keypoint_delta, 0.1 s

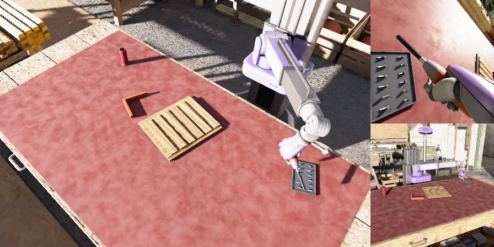R 443 1043 663, 27 91 31, -87 37 -33, 0, tips 36 65 102, 19 31 74, 5 29 74, -8 25 70, -20 27 71. Base. Camera 1092, 0 77 63, 100 0 0

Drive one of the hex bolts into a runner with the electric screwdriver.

R500490501493500503493500502t498505497i500498478m500500498r500503484l502500480 B500500500
